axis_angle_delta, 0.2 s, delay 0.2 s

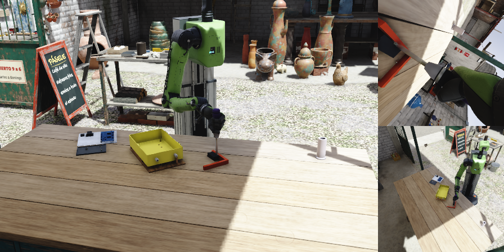R 583 -300 933, 75 -65 -14, 63 76 -14, 0, tips 37 65 102, 20 35 72, 5 34 71, -9 30 67. Base. Camera 1954 -1181 1590, -82 45 -37, 49 87 -3

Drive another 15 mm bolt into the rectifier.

position: 0.1 -0.1 -0.3; rotation: 0.09 0.98 0.18 0.1; thumb: -0.2 0.6 -0.4; index: 0.3 0.8 -1.6; middle: 0.0 1.1 -1.5; ring: -0.2 1.3 -1.6
base: 0.0 0.0 0.0
